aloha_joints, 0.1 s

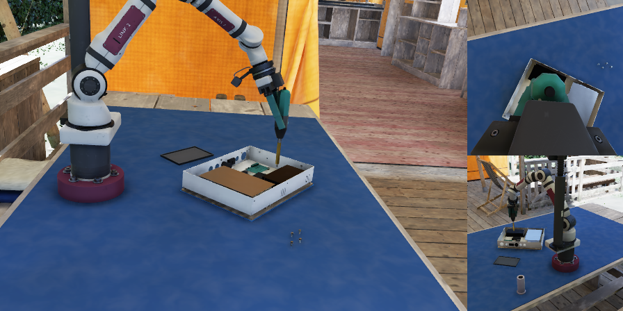R joints -17 29 95 -39 43 47, 508 83 191, 43 -18 -89, -36 -93 1, 34. Camera 283 -1167 557, 7 93 -35, 100 -5 8
[-0.298, 0.509, 1.652, -0.688, 0.759, 0.812, 0.43]

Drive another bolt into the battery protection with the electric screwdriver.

[-0.324, 0.538, 1.696, -0.721, 0.695, 0.915, 0.00]
